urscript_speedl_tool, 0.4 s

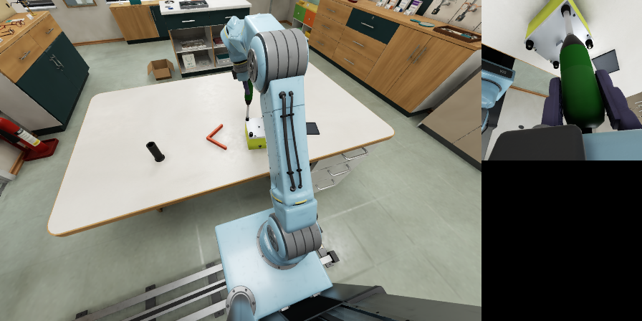R 30 383 634, 24 97 -8, 34 -1 94, 36. Base. Camera 1408, 0 81 58, 100 0 0

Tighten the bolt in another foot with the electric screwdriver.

speedl(in_tool([0.000, 0.001, -0.001, 0.00, 0.00, 0.00]), a=5)
rq_move(255)
set_base([0.000, 0.000, 0.000])
